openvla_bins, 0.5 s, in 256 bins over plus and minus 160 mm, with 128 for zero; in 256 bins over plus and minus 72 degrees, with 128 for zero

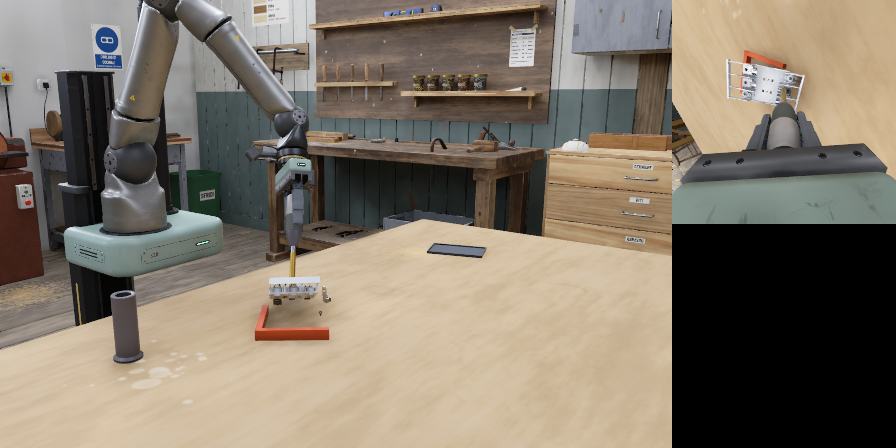R -87 -5 1246, 5 97 -25, -37 25 89, 36. Base. Camera 430, 0 -98 -22

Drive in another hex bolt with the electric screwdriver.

127 117 131 128 128 128 1 128 128 128
